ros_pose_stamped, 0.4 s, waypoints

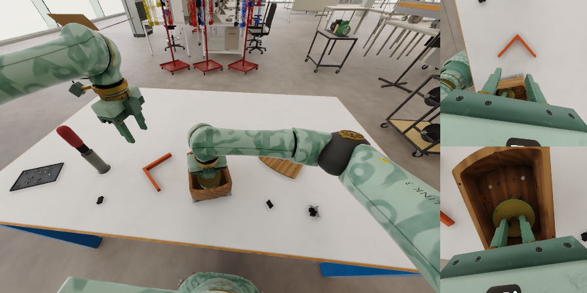R 450 75 843, 17 4 -99, 29 -96 1, 25. L 478 289 1002, 0 0 -100, 99 -16 0, 50. Base. Head 6 48. Camera 175 8 1299, 67 6 -74, 10 -100 0
right_pose: {position: {x: 0.4502, y: 0.0754, z: 0.8429}, orientation: {x: -0.986, y: -0.146, z: -0.085, w: 0.008}}
right_gripper: {position: 0.0253}
left_pose: {position: {x: 0.4781, y: 0.2888, z: 1.0015}, orientation: {x: -0.763, y: -0.647, z: 0.000, w: 0.003}}
left_gripper: {position: 0.0502}
base: {forward: 0.0000, left: 0.0000, turn_left: 0.000}
head: {pan: 0.096, tilt: 0.833}

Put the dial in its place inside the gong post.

right_pose: {position: {x: 0.4483, y: 0.0747, z: 0.8288}, orientation: {x: -0.984, y: -0.146, z: -0.103, w: 0.010}}
right_gripper: {position: 0.0000}
left_pose: {position: {x: 0.4789, y: 0.2888, z: 1.0017}, orientation: {x: -0.763, y: -0.647, z: -0.001, w: 0.003}}
base: {forward: 0.0000, left: 0.0002, turn_left: 0.000}
